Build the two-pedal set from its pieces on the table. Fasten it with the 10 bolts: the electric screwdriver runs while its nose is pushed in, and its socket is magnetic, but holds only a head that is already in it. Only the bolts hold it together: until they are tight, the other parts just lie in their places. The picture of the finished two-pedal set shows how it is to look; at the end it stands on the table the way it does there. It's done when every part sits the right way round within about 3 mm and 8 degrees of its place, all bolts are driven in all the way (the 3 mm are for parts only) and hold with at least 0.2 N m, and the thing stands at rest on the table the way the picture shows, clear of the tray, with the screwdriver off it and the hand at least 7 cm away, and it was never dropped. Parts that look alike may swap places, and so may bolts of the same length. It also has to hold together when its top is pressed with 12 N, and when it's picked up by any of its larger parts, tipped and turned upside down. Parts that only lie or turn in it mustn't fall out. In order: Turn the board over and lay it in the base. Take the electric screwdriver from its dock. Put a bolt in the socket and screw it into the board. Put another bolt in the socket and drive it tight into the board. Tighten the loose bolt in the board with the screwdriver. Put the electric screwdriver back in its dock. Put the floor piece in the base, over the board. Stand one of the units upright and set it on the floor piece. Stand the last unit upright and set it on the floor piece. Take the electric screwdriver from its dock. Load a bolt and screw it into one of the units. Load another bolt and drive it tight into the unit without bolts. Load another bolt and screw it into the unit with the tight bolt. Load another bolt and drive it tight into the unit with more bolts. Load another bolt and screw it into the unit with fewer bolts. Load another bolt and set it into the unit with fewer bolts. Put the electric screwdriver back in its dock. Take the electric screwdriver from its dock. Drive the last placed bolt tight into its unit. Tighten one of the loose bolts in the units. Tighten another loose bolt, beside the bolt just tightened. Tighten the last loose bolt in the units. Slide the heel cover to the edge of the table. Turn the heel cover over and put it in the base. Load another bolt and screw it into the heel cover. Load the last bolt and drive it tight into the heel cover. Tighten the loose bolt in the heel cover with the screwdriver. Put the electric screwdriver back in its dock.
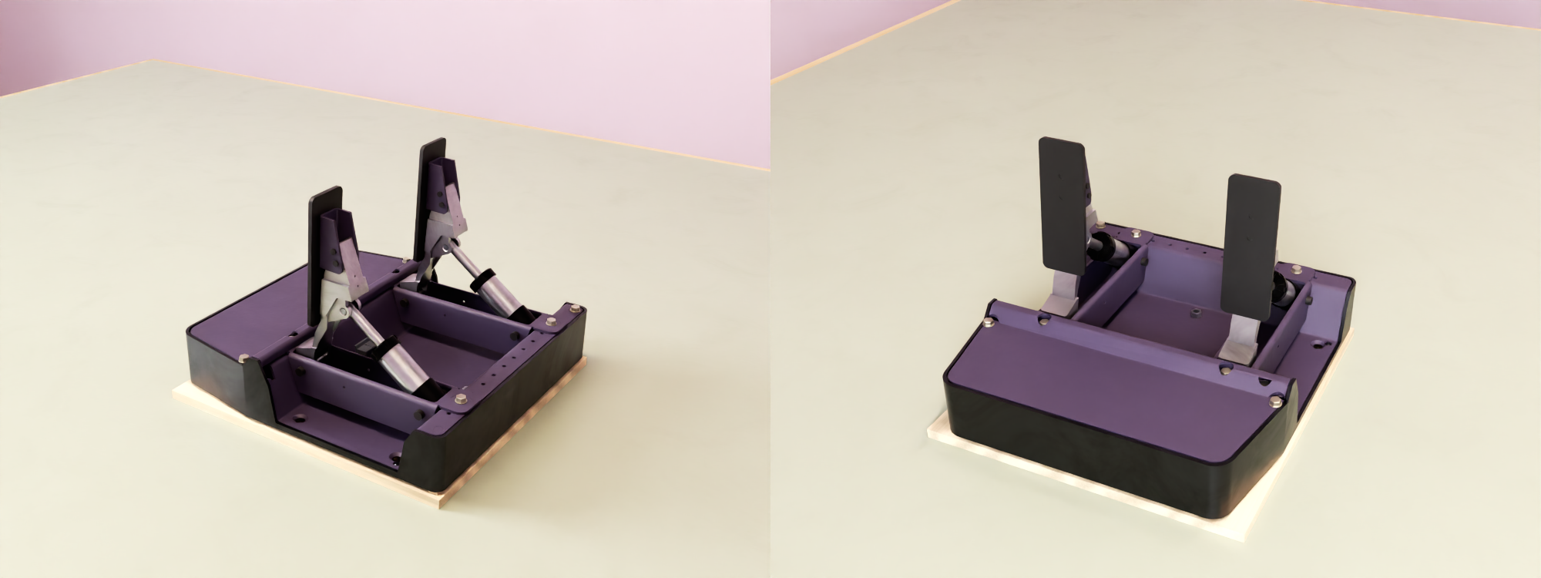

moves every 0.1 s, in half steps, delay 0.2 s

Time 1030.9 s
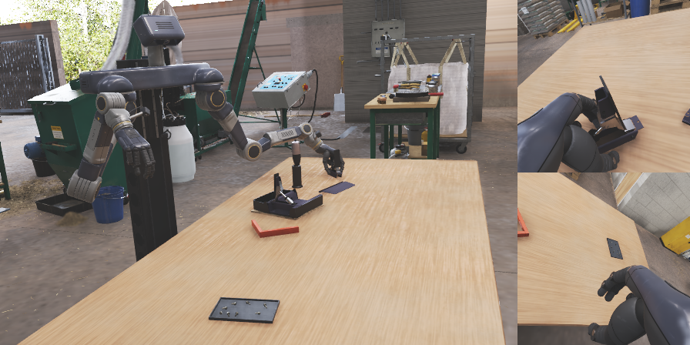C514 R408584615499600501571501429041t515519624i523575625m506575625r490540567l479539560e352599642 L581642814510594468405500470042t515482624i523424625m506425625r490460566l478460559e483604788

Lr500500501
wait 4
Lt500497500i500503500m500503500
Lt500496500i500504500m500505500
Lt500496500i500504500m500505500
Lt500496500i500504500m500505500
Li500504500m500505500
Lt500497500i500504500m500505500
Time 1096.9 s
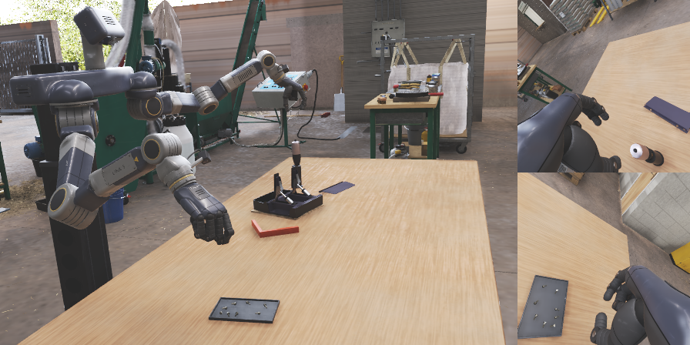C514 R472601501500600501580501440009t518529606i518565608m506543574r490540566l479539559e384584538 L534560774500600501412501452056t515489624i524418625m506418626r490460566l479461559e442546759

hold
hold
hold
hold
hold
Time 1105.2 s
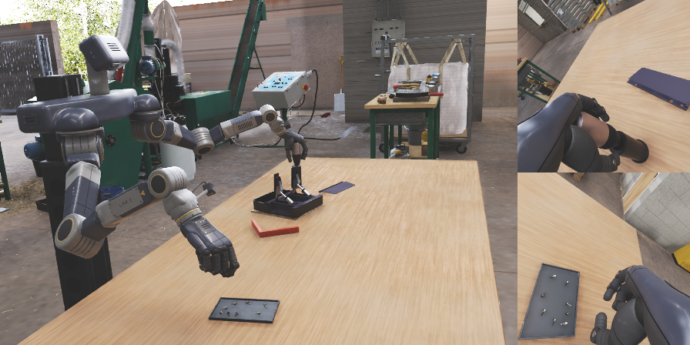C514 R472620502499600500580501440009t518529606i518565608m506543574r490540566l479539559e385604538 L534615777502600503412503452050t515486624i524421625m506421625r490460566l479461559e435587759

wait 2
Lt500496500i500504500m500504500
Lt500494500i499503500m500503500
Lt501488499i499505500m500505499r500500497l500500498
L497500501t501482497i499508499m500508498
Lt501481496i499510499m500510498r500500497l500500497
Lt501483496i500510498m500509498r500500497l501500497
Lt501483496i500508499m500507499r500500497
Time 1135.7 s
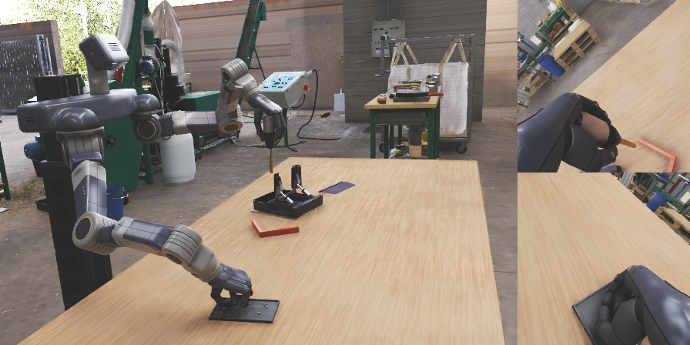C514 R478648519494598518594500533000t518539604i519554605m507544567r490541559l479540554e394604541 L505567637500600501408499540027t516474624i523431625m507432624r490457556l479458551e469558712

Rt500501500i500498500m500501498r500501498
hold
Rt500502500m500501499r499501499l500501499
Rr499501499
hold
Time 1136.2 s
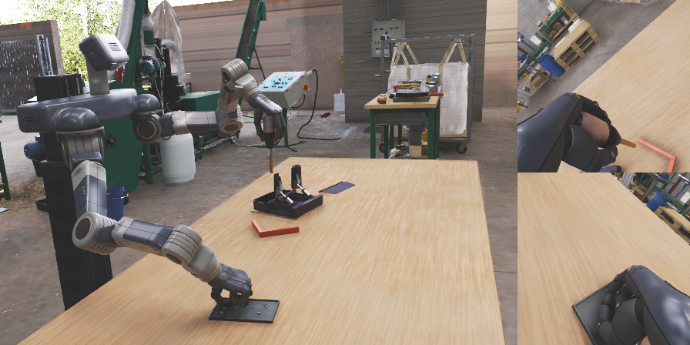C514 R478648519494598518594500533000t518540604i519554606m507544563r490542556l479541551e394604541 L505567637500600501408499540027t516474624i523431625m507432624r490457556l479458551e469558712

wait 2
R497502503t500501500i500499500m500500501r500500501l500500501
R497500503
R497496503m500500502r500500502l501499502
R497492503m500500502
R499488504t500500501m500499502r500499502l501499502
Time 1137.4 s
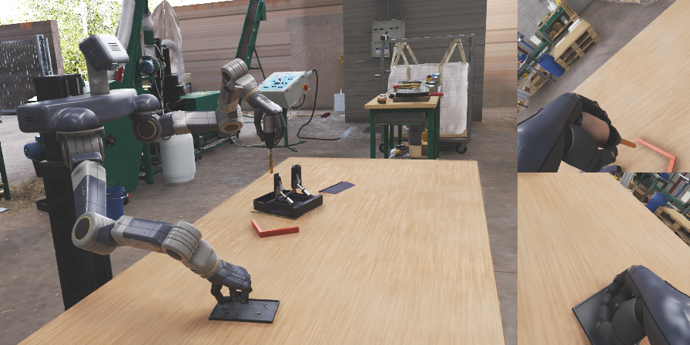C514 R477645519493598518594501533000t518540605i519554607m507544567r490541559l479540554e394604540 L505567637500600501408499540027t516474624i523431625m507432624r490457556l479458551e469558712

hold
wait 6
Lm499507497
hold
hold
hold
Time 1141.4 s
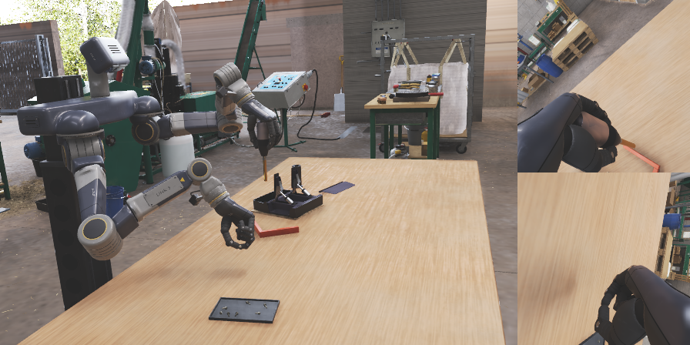C514 R482627559508575435585529544000t518541605i519554607m507544568r490541560l478540554e396607543 L500570622499600502408499539027t515474624i523431625m506432624r490457556l479458551e470556701

R500476587471458460500 L486502474
R500476585476458458500 L486502474
R502474581481458457500 L488504473
R502474579485460457500e461512497 L488504473
R504478575490460454500 L488504475502500501500
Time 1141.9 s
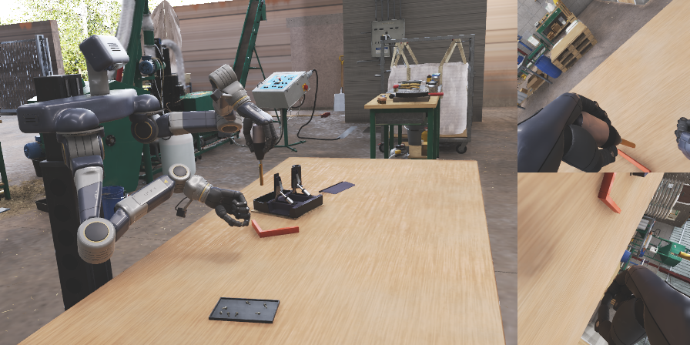C514 R484619583556543429572517567000t518541605i519554607m507544568r490541560l478540554e391611545 L497571615499600501408499539027t516474624i523431625m506432624r490457556l479458551e470556694

R506478568495462458500 L488502475t501483495
R516476546496474473500 L489500477
R522476522498488487500i500499500 L488500479
R523480508500496494500 L491500482
R516484501 L493500489
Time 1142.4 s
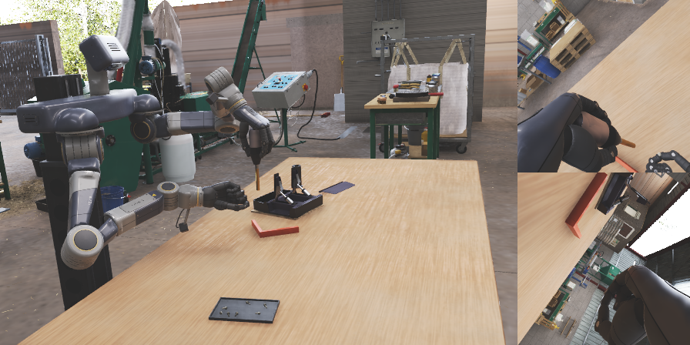C514 R488610603587511451549501587000t518541605i519554607m507544568r490541560l478540554e383614546 L494573607499600502408498539027t516474624i523431625m506432624r490457556l479458551e469555686

Li498509497
Rt499501499
Ri500499499 Lm501507498
Li499509498
hold
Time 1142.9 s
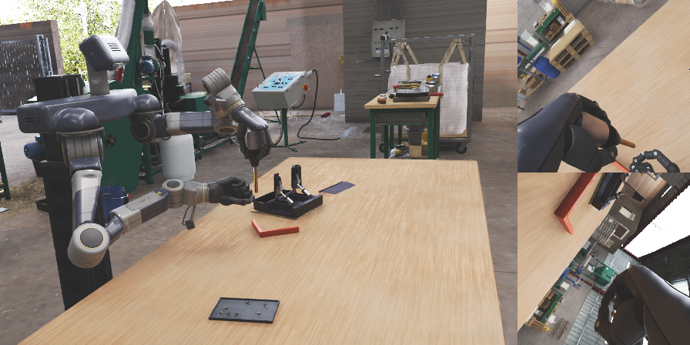C514 R491608603587510452548499588000t518541605i519554607m507544568r490541560l478540554e385614546 L493573604499600502408498540027t516474624i523431625m506432624r490457556l479458551e469555685

hold
hold
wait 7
Rt501501500
hold
hold
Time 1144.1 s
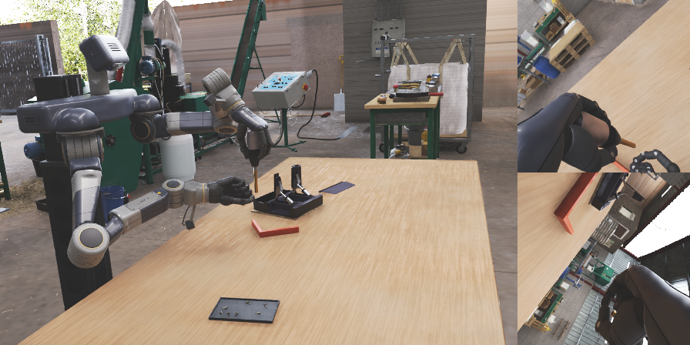C514 R491608603587510452548499588000t517541605i519554607m507544568r490541560l478540554e385614546 L493573604499600502408498539027t516474624i523431625m507432624r490457556l479458551e469556685

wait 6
Li499508498
hold
hold
L495498502500504500500
L490500503500514500500
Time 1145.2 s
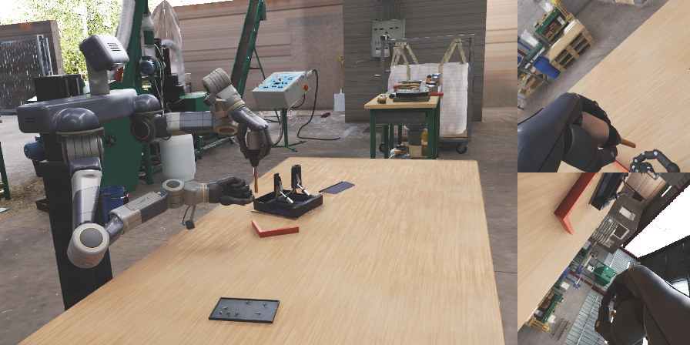C514 R491608603587510452548499588000t518541605i519554607m507544568r490541560l478540554e385614546 L493573604499600502408498539027t516474624i523431625m507432624r490457556l479458551e469556685

L486500504500522500500
L484500505500526500500
L484502505500526500500
L482504504498526499500m499508497
L484502505498522499500
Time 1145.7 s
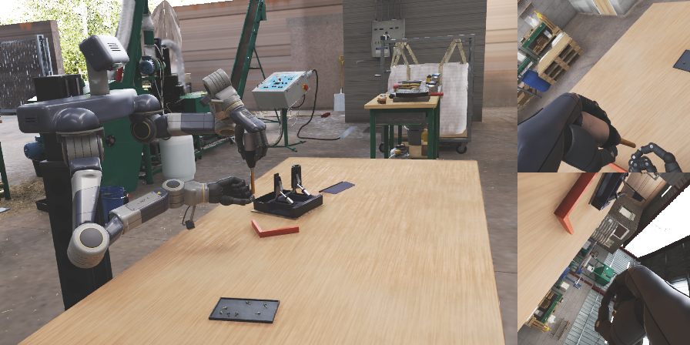C514 R491608603587510452548499588000t518541605i519554607m507544568r490541560l478540554e385614546 L490574605500600503417498556027t516474624i523431625m507432624r490457556l479458551e469558688

L490498505500512500500
Le501494504
R497498501
hold
hold
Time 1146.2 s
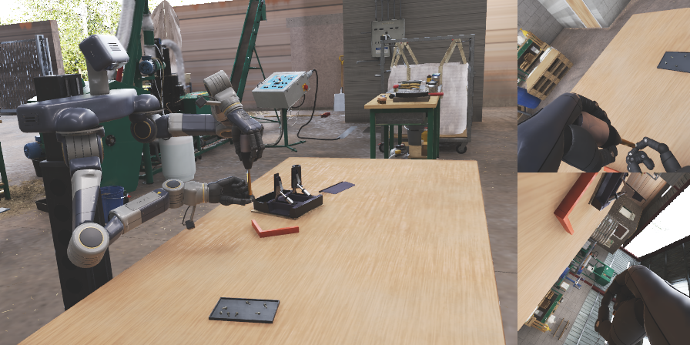C514 R491608603587510452548499588000t518541605i519554607m507544568r490541560l478540554e385613546 L488575605500600503424498565027t516474624i523431625m506432624r490457556l479458551e470559691

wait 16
Ri500499500
L497498501
L500500500
L500502500500502500500
L498502499t500483495
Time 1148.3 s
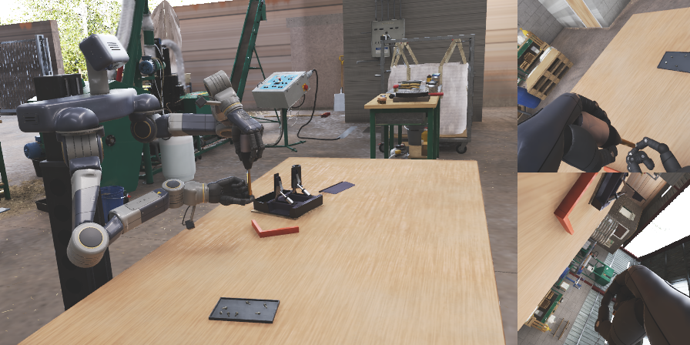C514 R491608603587510452548499588000t518541606i519554607m507544568r490541560l478540554e385614546 L488575605500600503424498564027t516474624i523431625m506432624r490457556l479458551e470560691

L498502499500502500500
hold
L499498502
L499498502t501483495
hold
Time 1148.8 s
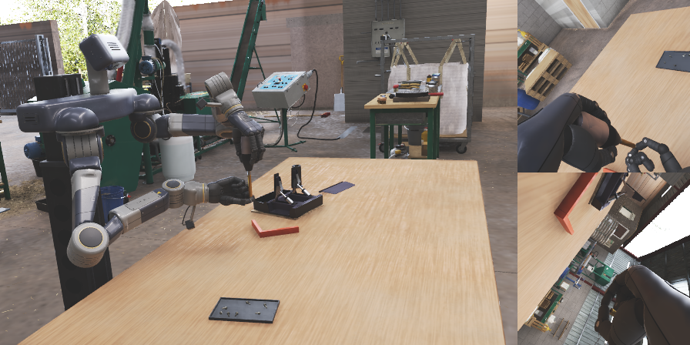C514 R491608603587510452548499588000t518541606i519554607m507544568r490541560l478540554e385614546 L489576605500600503425498566027t515474624i523431625m506432624r490457556l479458551e470560690

L497498501
L497500501
L497500503498492499500
L499498504498484499500
L499496504500482500500
L497496503500488500500
L495498502501508498500
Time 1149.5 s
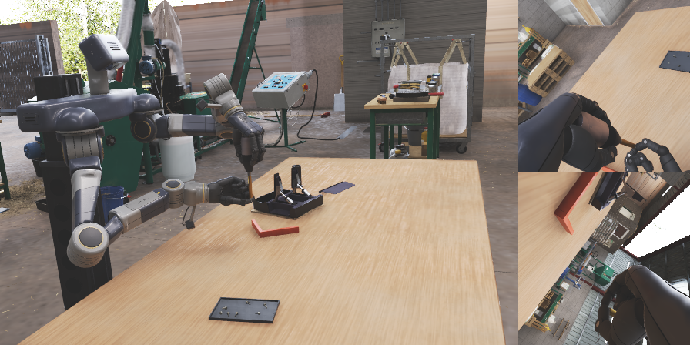C514 R491608603587510452548499588000t518541606i519554607m507544568r490541560l478540554e385614546 L489577605500600502420499560027t515474624i523431625m506432624r490457556l479458551e470560690

L495498502501526498500
Ri500498499 L497498501500534500500
L497498501499536502500
L497496501500532500500e502506513
L497496503500520500500
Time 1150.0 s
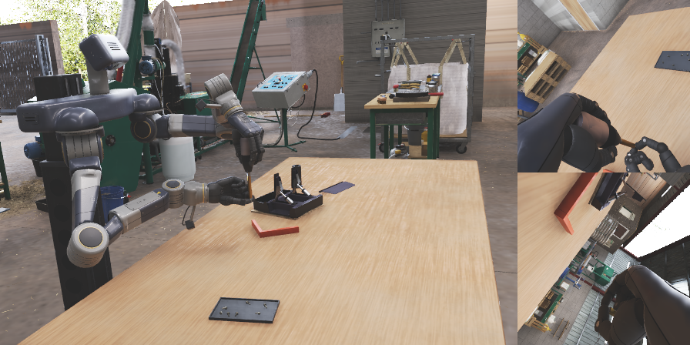C514 R491608604587510452548499588000t518541606i519554607m507544568r490541560l478540554e385614546 L488577605500600503430498572027t515474624i523431625m506432624r490457556l479458551e470563692

L497496503500498500500
L499496504498476499500
L499498504498466499500
L499498504500464500500
L499498502502464501500
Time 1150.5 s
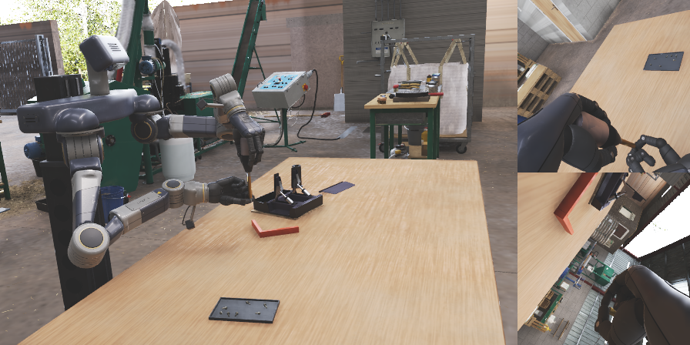C514 R491608604587510452548499588000t518541606i519554607m507544568r490541560l478540554e385614546 L488577605500600502431499572027t515474624i523431625m506432624r490457556l479458551e470562692

L500498500500466500500
L500498500501474498500e497486484
L498498499501486498500
L496496499500508500500
L496498501500528500500
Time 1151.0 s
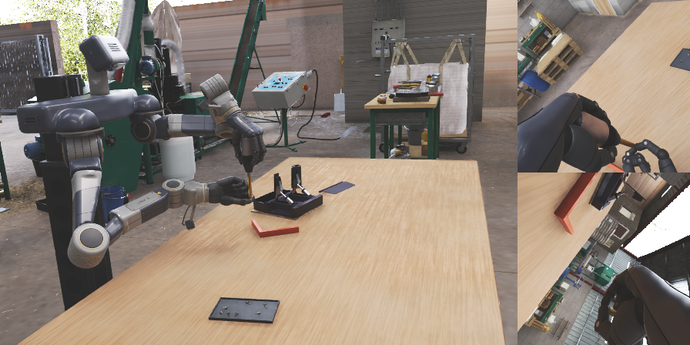C514 R491608603587510452548499588000t518541606i519554607m507544568r490541560l478540554e386614546 L489577605500600502413499549027t515474624i523431625m506432624r490457556l479458551e469559688

L497498503500538500500
L497498503500540500500
L497498503500532500500e502508518
L499496504498518499500
L499496504498498499500
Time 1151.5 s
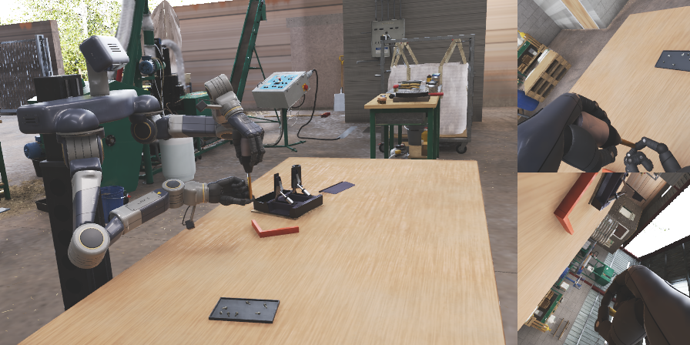C514 R491608604587510452548499588000t518541606i519554607m507544568r490541560l478540554e386614546 L488578604500600503428498569027t515474624i523431625m506432624r490457556l479458551e470562691

L499498504500482500500
L497496501500476500500t502483495
L497496501500480500500
L497494501
L497490501t501483495
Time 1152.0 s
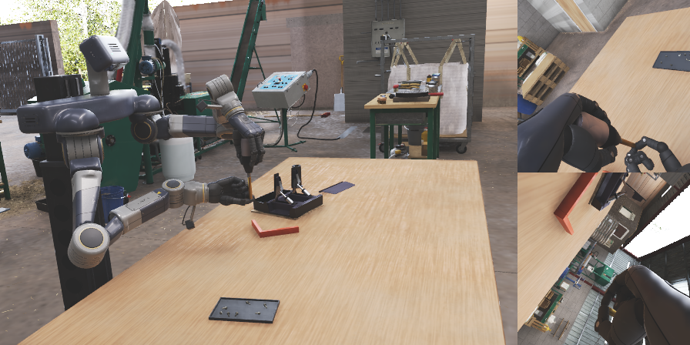C514 R491608603587510452548499588000t518541606i519554607m507544568r490541560l478540554e385614546 L489578605500600502424499565027t516474624i523431625m506432624r490457556l479458551e470561691

L497486501
L497484501
L499484502
L501484503
L508484503
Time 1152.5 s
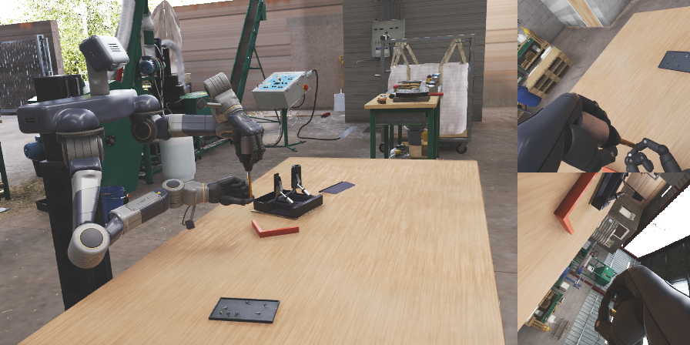C514 R491608603587510452548499588000t518541605i519553607m507544568r490541560l478540554e385614546 L489576605500600502423498564027t516474624i523431625m506432624r490457556l479458551e470560690

L497500501
L491506501
hold
hold
hold
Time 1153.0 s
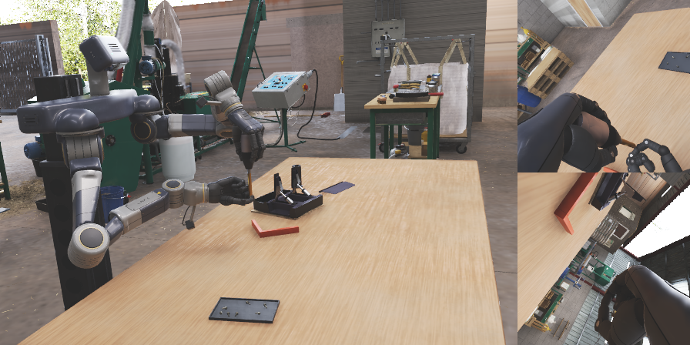C514 R491608603587510452548499588000t518541605i519553607m507544568r490541560l478540554e385614546 L489575605500600503423498564027t516474624i523431625m506432624r490457556l479458551e470560690

hold
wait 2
L499494502
L508486503
L514478503
L519480500500498500500t500483495
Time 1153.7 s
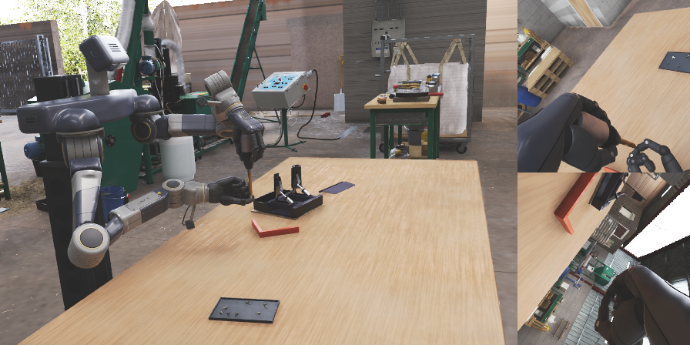C514 R491608603587510452548499588000t518541605i519553607m507544568r490541560l478540554e385614546 L490574605500600503423498564027t516474624i523431625m506432624r490457556l479458551e470559690

L519486500
L512492502
Lt501483495
hold
hold
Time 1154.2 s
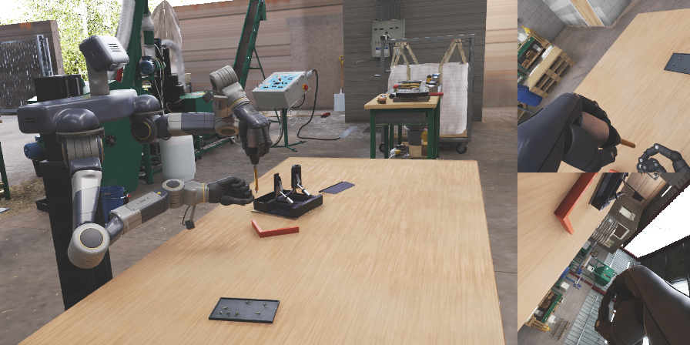C514 R491608603587510452548499588000t518541605i519553607m507544568r490541560l478540554e385614546 L494572604500600503422498563027t515474624i523431625m506432624r490457556l479458551e469557689

hold
hold
hold
hold
hold
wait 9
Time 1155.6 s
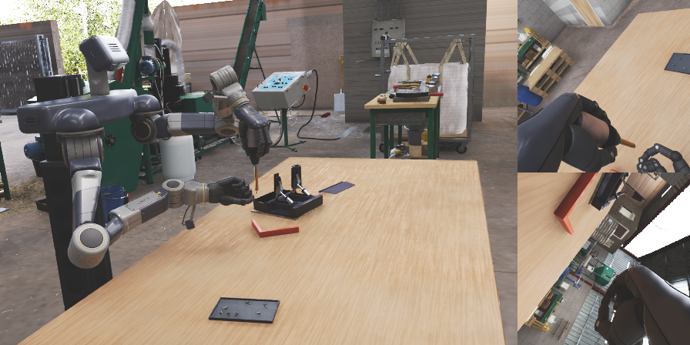C514 R491608603587510452548499588000t518541605i519553607m507544568r490541560l478540554e385614546 L494572605500600503422498563027t515474624i523431625m506432624r490457556l479458551e469558689

hold
hold
hold
hold
hold
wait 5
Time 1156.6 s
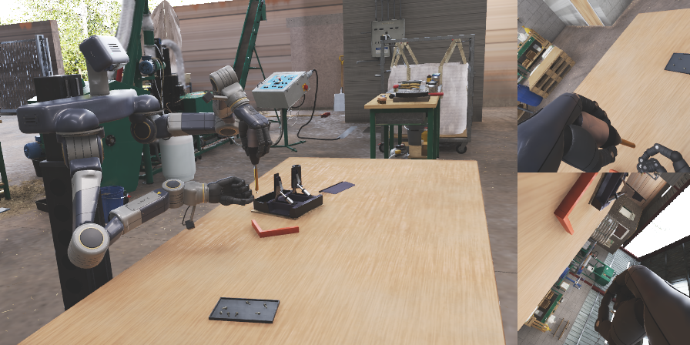C514 R491608603587510452548499588000t518541605i519553607m507544568r490541560l478540554e385614546 L494572605500600503422498563027t515474624i523431625m506432624r490457556l479458551e469558689

Lt502483495
hold
hold
Lt501483495
hold
hold
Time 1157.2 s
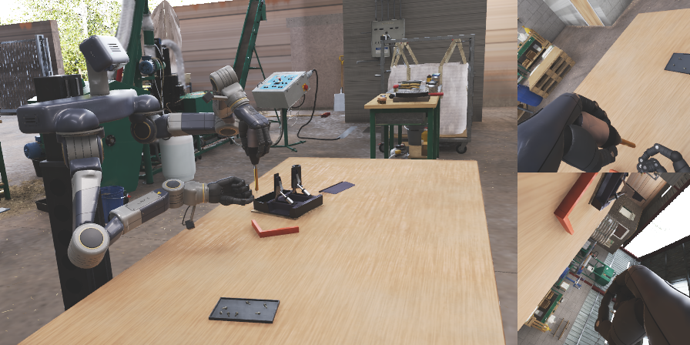C514 R491608603587510452548499588000t518541605i519553607m507544568r490541560l478540554e385614546 L494572605500600503422498563027t516474624i523431625m506432624r490457556l479458551e469558689

hold
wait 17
Lt500483495
hold
hold
Lt501483495
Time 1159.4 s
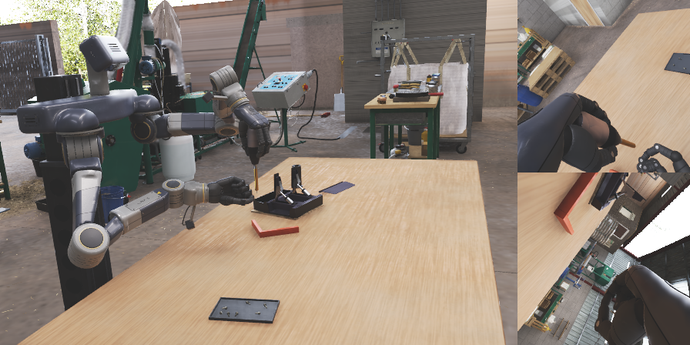C514 R491608603587510452548499588000t518541605i519553607m507544568r490541560l478540554e385614546 L494572605500600503422498563027t515474624i523431625m506432624r490457556l479458551e469558689

hold
R498498499r500500501 L499496504
R496498488504502506500i500500501m499500502r500500502l501500501 L507498517500498500500
R494496475509504511500t499497501i499503501r500499503l501499503 L515502535500496500500
R492494455515506518500t499495501i499505501r500498504l500499504 L529506557498492499500
R491494442519508524500m500500502l500499504 L539510571498488499500e505514559
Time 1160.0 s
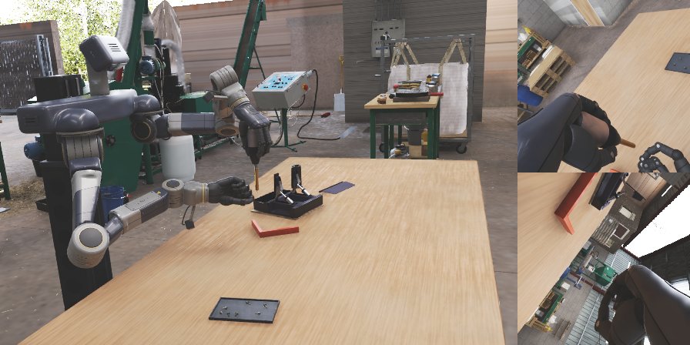C514 R490608602587512452549499587000t518541605i519553607m507544568r490541561l479540555e385613545 L494572606500600503422498562027t515474624i523431625m506432624r490457556l479458551e470558690

R490496437522508527500t500495500i499505500m500500502r500500502l500500502e490434450 L543512576500488500500
R490500437522508527500m500500502r500501502l500500501 L545512579500488500500e499514559
R489504435522508529500m500500502e487428453 L547514586502486501500
R489504433522508529500m500500502 L547508590500486500500e493514563
R487512432524510529500m500500502 L549514591500486500500
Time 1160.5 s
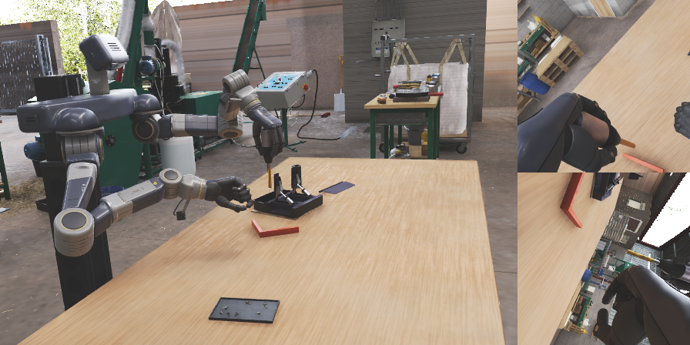C514 R488609587578539451555495583001t517535606i518559608m506544571r490540565l479539559e382598534 L505576624499600502416498554027t515474624i523431625m506432624r490457556l479458551e470563704

R488512430524510529500 L552508590500486500500
R487516432524508529500m500500501 L551512585500486500500e489512549
R487514434522508527500 L552512583500486500500
R489512435522510527500 L550512583500488500500
R489514433522510527500 L547512584501488498500
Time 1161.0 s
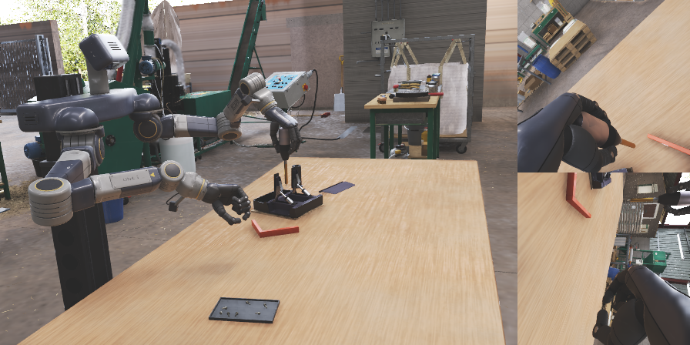C514 R485614566557570458564495577003t517534606i518560608m506544574r490540566l478539559e374570523 L520580650499600502409498541027t515474624i523431625m506432624r490457556l479458551e467568723

R487520432522508527500e498452499 L548516587501486498500e485508537
R489522433522508527500 L552514588500486500500
R491524433522510527500 L552512588500486500500
R492526436524508527500 L550512587500486500500
R491526435522508527500e523526502 L546512581500486500500e492498518
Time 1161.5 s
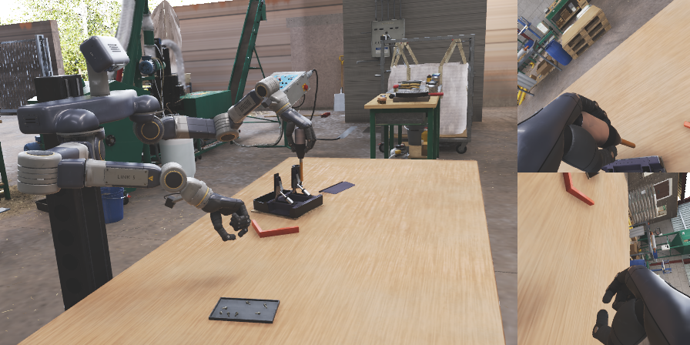C514 R482619549536587468571496571003t517534606i518560608m506544574r490540566l478539559e373560523 L533584671499600502405498531027t515474624i523431625m506432624r490457556l479458551e464570730

R490526437522508527500 L543512578501486498500
R490526437521508526500 L542510576501488498500
R490528437521508526500 L542510574500490500500
R492532438519508524500e552512509 L530516559500492500500
R493532440517508523500 L519524538501494498500
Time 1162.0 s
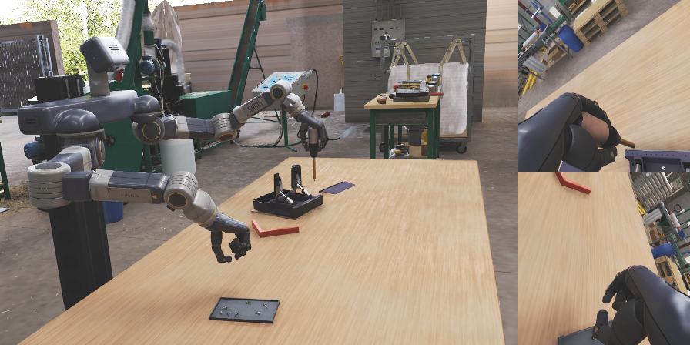C514 R479627530508599488577501564003t517534606i518560608m506544574r490540566l478539559e381569524 L547589696498600502402498518027t515474624i523431625m506432624r490457556l479458551e461570735

R491534440517508523500 L507536522501496498500
R491536442517508523500 L501544511t502483495
R491528452514506520500 L499538504
R493520466510504514500 L497526501
R494510481506504508500 L496510499t501483495
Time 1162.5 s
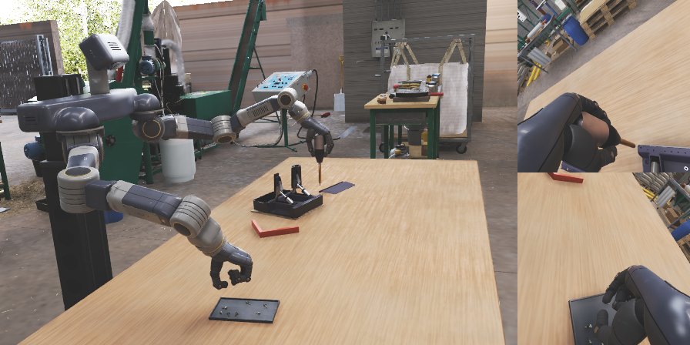C514 R476636516488599505580507560003t517534606i518560608m506544574r490540566l478539559e395572528 L551597703498600502401498514027t515474624i523431625m506432624r490457556l479458551e460573736

R496502494
hold
hold
L497496501
hold
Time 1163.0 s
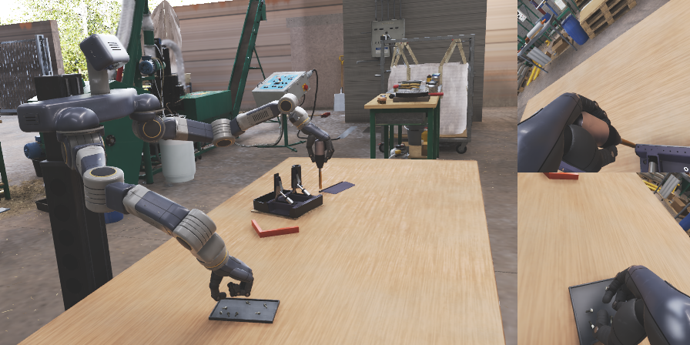C514 R476639512481598511581509558003t517534606i518560608m506544574r490540566l478539559e405574532 L551601703498600502401498514027t516474624i523431625m506432624r490457556l479458551e459576737

hold
hold
hold
hold
hold
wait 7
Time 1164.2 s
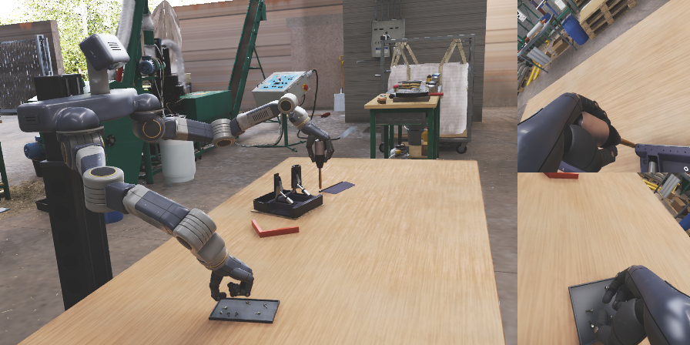C514 R476639512481598510581509558003t517534606i518560608m506544574r490540566l478539559e405574532 L551601703498600502401498514027t516474624i523431625m506432624r490457556l479458551e459576737

hold
hold
hold
hold
hold
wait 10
